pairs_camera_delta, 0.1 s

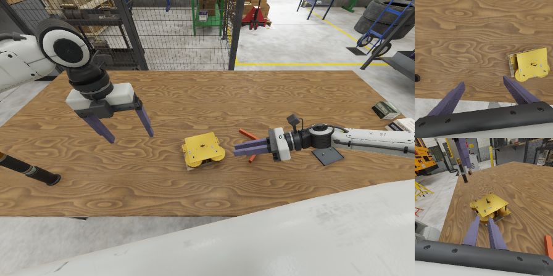R 116 46 542, -88 20 43, 26 -55 79, 24. L -243 -9 452, 0 59 81, 98 -17 12, 110. Base. Head -12 54. Camera 569, 0 -59 -81

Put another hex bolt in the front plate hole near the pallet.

R: position x=+53 y=-3 z=+5 rotation rx=-10.5 ry=+9.6 rz=+0.4 | L: position x=+0 y=+0 z=+0 | base forward=+0 left=+0 turn_left=+0.0
